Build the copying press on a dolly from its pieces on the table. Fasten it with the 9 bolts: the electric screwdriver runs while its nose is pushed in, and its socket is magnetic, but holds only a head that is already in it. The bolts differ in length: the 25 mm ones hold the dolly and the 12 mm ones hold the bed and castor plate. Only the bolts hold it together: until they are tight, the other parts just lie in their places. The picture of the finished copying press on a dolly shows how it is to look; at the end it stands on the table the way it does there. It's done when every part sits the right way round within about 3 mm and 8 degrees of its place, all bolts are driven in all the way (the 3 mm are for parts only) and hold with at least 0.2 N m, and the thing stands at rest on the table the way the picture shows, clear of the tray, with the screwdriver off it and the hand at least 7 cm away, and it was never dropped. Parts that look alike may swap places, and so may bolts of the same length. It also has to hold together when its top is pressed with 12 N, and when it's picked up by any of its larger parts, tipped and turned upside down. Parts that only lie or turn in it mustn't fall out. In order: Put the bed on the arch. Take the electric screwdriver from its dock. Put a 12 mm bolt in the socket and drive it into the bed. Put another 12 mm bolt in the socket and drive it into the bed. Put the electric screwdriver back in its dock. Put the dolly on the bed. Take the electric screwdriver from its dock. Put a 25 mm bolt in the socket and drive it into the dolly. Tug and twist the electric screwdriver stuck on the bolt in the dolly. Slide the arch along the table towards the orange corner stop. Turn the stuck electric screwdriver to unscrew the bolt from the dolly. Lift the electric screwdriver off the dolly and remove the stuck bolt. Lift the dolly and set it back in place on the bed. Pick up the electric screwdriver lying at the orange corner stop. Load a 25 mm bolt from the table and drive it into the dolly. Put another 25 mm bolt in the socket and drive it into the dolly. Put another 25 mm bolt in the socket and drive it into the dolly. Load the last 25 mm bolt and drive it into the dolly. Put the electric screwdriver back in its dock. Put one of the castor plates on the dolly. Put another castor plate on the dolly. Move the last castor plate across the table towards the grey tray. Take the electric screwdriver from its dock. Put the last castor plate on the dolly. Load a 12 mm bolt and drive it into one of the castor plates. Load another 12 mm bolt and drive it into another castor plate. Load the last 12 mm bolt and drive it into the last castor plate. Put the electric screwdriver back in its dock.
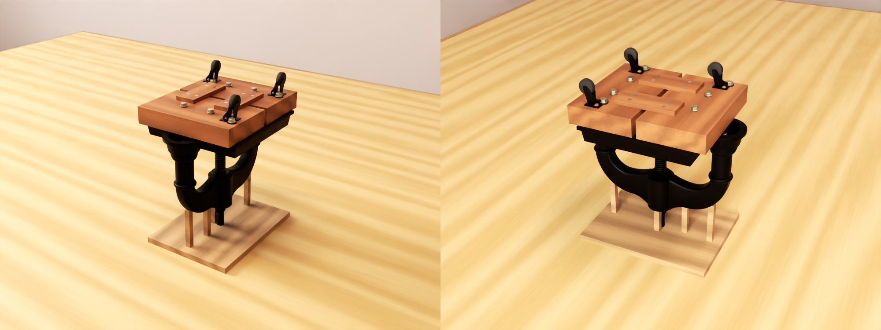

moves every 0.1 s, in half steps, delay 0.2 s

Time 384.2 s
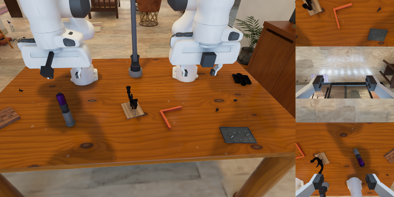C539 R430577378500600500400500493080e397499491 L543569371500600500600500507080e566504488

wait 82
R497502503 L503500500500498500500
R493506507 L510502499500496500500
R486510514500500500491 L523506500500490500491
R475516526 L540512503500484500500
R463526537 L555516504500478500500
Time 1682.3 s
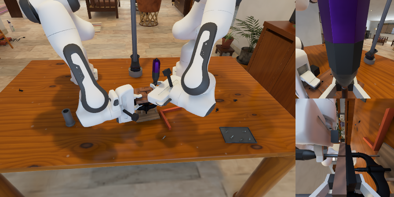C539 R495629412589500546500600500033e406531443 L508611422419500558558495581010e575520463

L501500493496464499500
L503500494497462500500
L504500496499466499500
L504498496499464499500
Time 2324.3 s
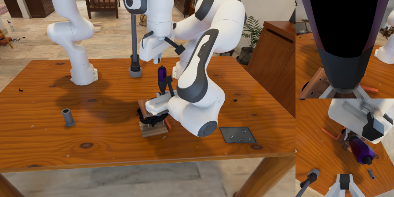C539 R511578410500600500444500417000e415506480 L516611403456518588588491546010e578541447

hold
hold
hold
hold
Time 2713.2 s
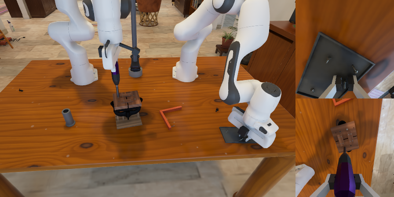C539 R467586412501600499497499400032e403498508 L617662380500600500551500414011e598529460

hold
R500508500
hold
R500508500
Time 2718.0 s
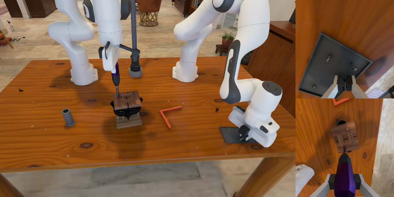C539 R467588412501600500497500400032e403498507 L617659380501600500551500414006e598528461

L453498502
L438498503
R500508500 L432500503
L431504505
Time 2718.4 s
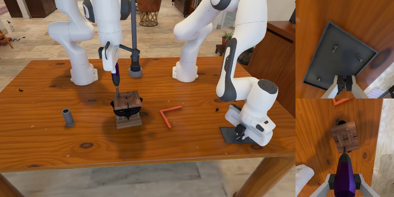C539 R467588412501600499497499400032e403498507 L611658381500600500551500414006e595527461

L431502502
L435500500
R499508501 L443502500
L458508503
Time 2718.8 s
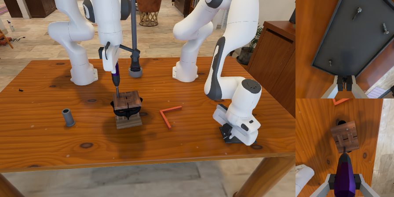C539 R467588412501600500497500400032e403498507 L594659381501600500551500414006e587525461

L475514503
L490514501
L497512500
L499508499
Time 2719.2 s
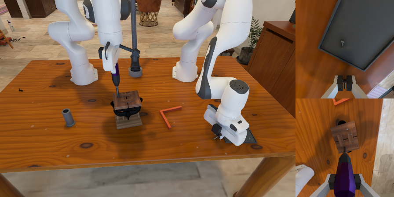C539 R467588412501600499497499400032e403498507 L587660382501600500551500414006e585525460

hold
hold
hold
L500500500500500500506
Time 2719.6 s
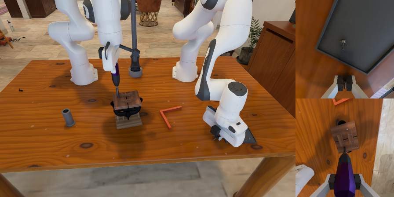C539 R467588412501600499497499400032e403498507 L586662382501600500551500414006e585526459

hold
hold
hold
L500498500
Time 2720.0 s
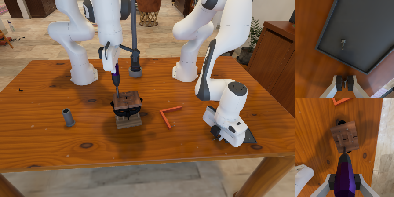C539 R467588412501600499497499400032e403498507 L586662382501600500551500414012e585526459

L500494500
L500488500
L500482500
L500480500
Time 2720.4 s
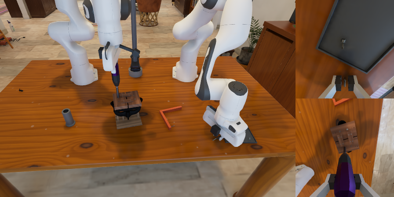C539 R467588412501600499497499400032e403498507 L586661382501600500551500414012e585526459

L500484500
L500492500
L501496499
hold
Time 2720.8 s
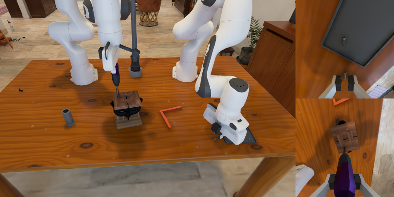C539 R467588412501600499497499400032e403498507 L586658382500600500551500414012e585524461

hold
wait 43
L500500500500500500503
R500504500 L494502497
R500500500 L489506494
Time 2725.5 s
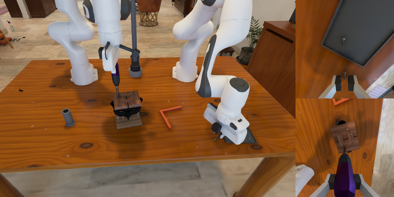C539 R467588412501600499497499400032e403498507 L586657381500600500551500414012e585523461

R500494500 L482510490500502500495
R500488500 L480512489
R499488501 L483514492
R499484501 L491512494
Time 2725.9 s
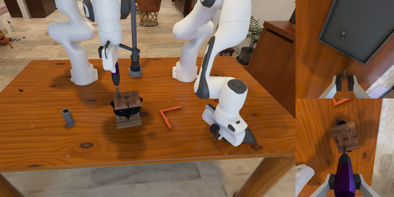C539 R467587412501600500497500400032e403498507 L584659380500600500550500413010e584524460

L499510496
L499508499
L499508501
L499504499
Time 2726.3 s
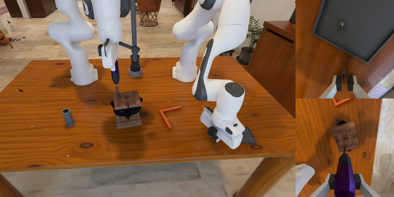C539 R467585412501600499497499400032e403498508 L582661379501600500550500413010e583527458

L500504500
L500502500
hold
hold
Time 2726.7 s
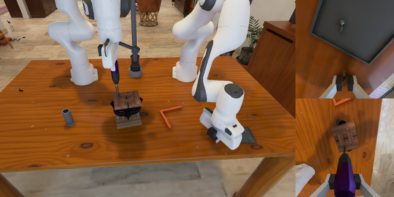C539 R467585412501600499497499400032e403498508 L582662379501600500550500413010e583527457

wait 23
R500496500
R501490499 L500502500
R507482499 L499502501500500500496
R517474497
R527464496 L500500500500500500496
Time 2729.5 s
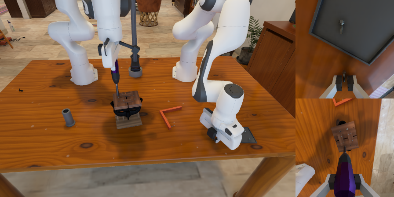C539 R467584412501600499497499400032e403498508 L582662379500600500550500413010e583528457

R541454493 L500500500500500500497
R554450491 L500500500
R564452490
R571456488
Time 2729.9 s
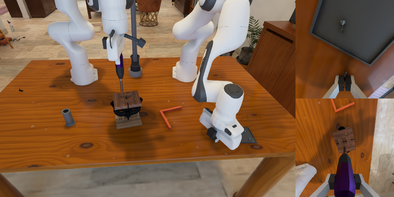C539 R476575411500600499496499400032e404498505 L582662379501600500550500413002e583528457

R576462491
R578468492 L500498500
R581472490 L500494500
R586478487 L500490500
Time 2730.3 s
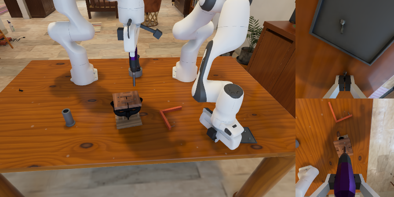C539 R491566409500600499496499400032e406500493 L582662379501600500550500413002e583527457

R588488485 L500482500
R586498487 L500480500
R576508488 L500482500
R564516493e531534446 L500488500
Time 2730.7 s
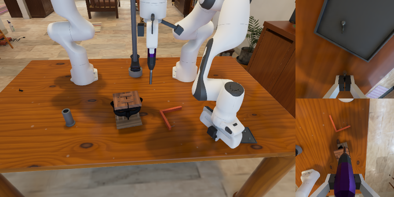C539 R508563406500600499496499400032e411504481 L581660379500600500550499413002e583526458

R545522497
R530522498
R517516500
R506510497
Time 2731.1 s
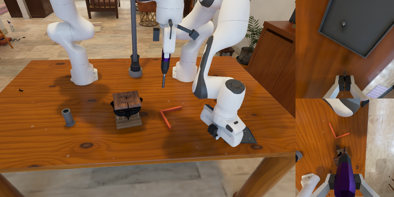C539 R520567405500600500497500400032e417512469 L581657379500600500550500413002e583524460

hold
hold
hold
hold
